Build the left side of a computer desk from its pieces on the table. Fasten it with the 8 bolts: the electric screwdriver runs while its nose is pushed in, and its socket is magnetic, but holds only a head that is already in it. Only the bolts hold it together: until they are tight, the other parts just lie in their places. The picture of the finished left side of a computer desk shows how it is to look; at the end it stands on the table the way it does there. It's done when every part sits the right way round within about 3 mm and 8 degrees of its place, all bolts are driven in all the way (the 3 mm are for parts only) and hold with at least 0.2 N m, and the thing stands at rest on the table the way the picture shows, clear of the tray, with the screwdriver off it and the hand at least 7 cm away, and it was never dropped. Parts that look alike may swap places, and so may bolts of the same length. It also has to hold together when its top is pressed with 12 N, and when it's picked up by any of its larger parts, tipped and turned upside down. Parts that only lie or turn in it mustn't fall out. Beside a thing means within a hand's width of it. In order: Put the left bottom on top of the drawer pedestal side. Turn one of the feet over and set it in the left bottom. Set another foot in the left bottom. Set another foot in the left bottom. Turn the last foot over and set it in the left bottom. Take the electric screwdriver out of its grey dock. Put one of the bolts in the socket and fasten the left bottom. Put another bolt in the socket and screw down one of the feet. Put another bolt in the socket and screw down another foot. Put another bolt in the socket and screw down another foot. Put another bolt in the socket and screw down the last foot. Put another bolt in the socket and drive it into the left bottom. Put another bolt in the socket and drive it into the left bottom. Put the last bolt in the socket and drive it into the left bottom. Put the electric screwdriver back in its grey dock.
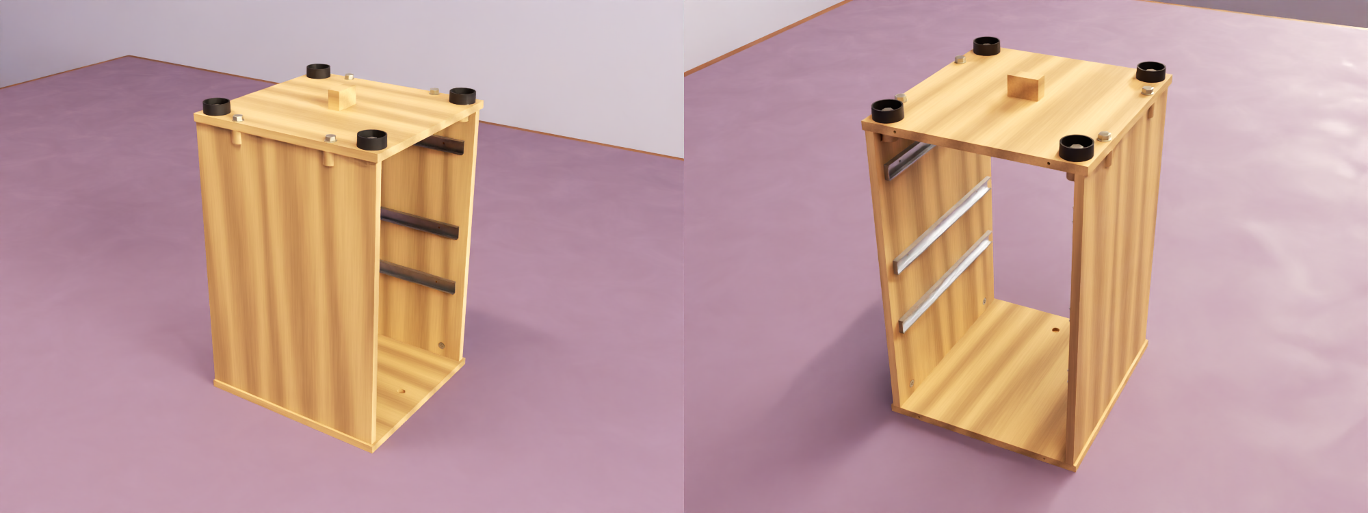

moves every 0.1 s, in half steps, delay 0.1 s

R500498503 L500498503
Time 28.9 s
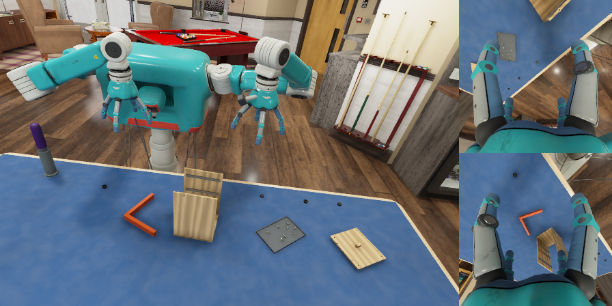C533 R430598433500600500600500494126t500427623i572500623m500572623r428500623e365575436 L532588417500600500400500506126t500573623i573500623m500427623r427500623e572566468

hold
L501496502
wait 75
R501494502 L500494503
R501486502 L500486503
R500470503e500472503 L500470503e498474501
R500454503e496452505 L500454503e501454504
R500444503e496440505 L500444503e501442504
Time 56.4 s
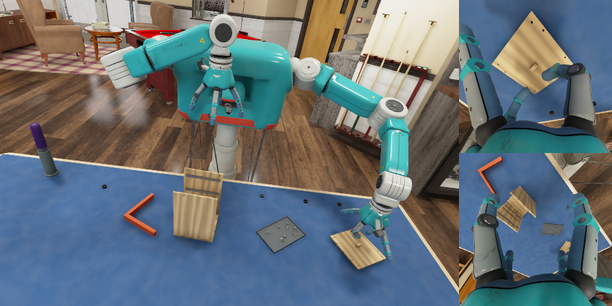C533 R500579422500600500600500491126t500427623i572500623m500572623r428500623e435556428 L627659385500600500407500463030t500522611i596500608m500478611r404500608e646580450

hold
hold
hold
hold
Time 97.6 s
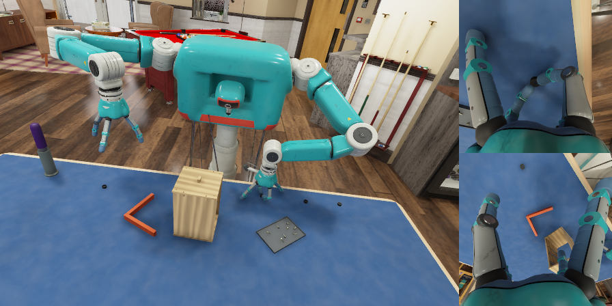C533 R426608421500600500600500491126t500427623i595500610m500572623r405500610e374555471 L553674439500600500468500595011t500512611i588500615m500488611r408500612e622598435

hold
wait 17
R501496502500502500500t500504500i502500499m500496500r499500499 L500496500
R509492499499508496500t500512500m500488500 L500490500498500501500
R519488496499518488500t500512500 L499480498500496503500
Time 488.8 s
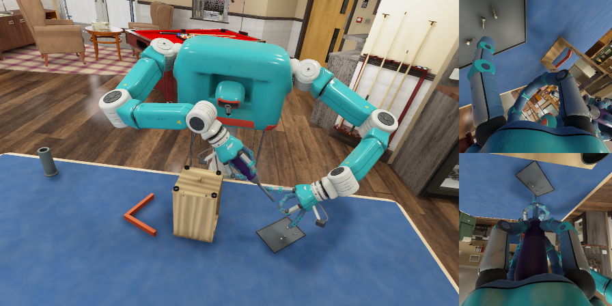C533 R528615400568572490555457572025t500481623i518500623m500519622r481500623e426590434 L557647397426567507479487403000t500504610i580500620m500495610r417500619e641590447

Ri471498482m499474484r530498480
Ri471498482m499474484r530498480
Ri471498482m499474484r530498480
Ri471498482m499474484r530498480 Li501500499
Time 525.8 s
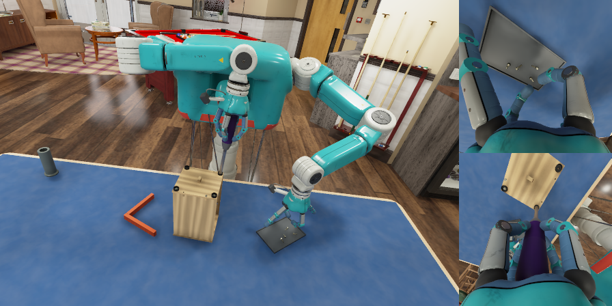C533 R510592411492599490540513591025t500481623i518500623m500519622r481500623e444547428 L571662399500600500462500593014t500514611i596500609m500486611r404500609e629583434

hold
hold
hold
hold
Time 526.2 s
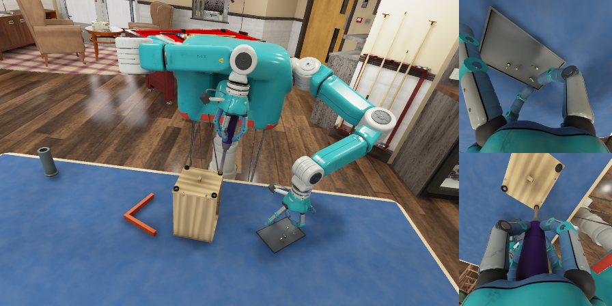C533 R510592411492599490540513591025t500481623i518500623m500519622r481500623e444547428 L571662399500600500462500593014t500514611i596500609m500486611r404500609e629583434

hold
hold
hold
hold
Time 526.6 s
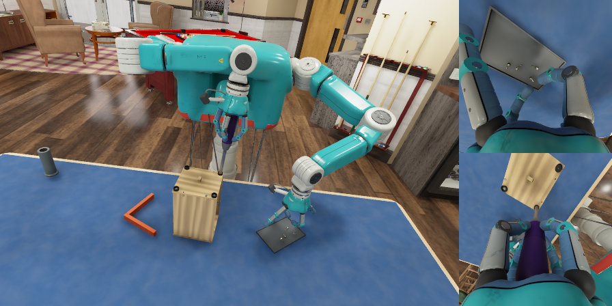C533 R510593411492599490540513591025t500481623i518500623m500519622r481500623e444547428 L571662398500600500462500593014t500514611i596500609m500486611r404500609e629583434

hold
hold
hold
hold
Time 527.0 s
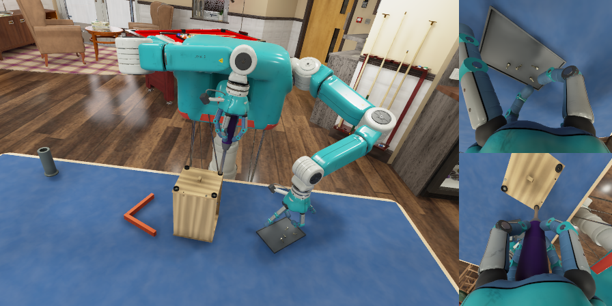C533 R510593411492599490539513591025t500481623i518500623m500519622r481500623e444547428 L571662398500600500462500593014t500514611i596500609m500486611r404500609e629583434

hold
hold
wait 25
R497510500
R496506498502500499500
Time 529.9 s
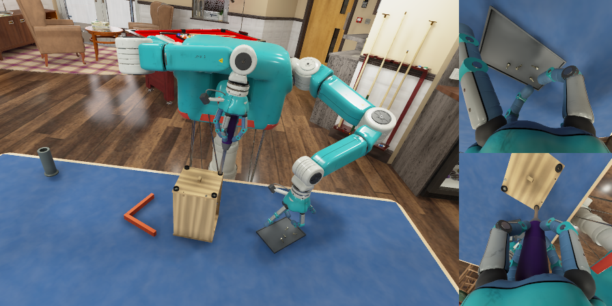C533 R510593411492599490540513591025t500481623i518500623m500519622r481500623e444547428 L571662398500600500462500593014t500514611i596500609m500486611r404500609e629583434

R492502496505500494500
R483496493508500487500e467506501
R471496491509500479500
R458498488510500469500r530500481
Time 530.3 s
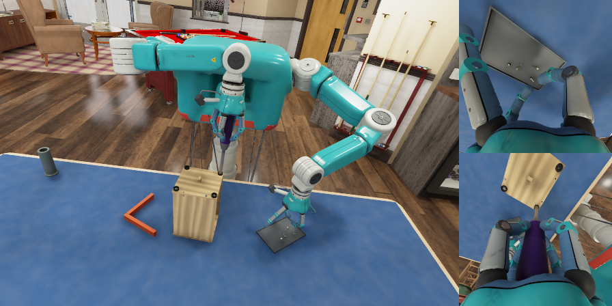C533 R507592410501600495540504591025t500481623i518500623m500519622r481500623e437549428 L571662399500600501462499593014t500514611i596500609m500486611r404500609e629584434

R448502488509500461500
R446508489510500459500
R449512490510500459500
R453514492508500463500
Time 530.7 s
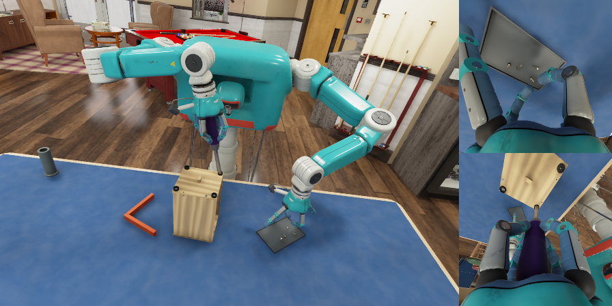C533 R498592407527596501539488591025t500481623i518500623m500519622r481500623e421556431 L571662398500600500462500593014t500514611i596500609m500486611r404500609e629584434

R461512493506500471500
R473508497503500480500
R486498500502500489500
R494490502
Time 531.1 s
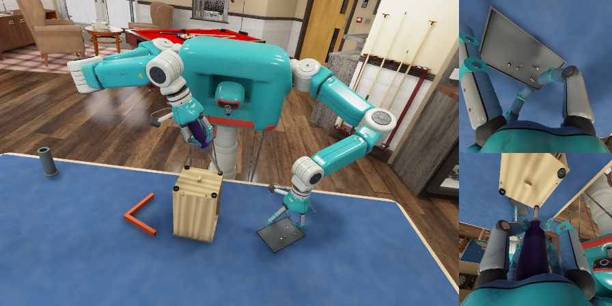C533 R491595406545589504536477590025t500481623i518500623m500519622r481500623e406567437 L571662398500600501462499593014t500514611i596500609m500486611r404500609e629584434

R496480501500500497500
R496470498500502497500
R502468496500510493500
R515472494501520484500
